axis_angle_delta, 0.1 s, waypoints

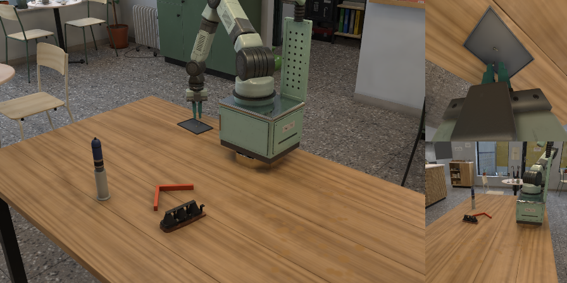R -67 -410 44, 8 8 -99, 75 -67 1, 13. Camera 1294 986 883, -65 -62 -45, -69 73 -1

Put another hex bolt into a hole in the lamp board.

position: 0.0 0.8 -0.4; rotation: 0.18 -0.17 -0.97 20.1
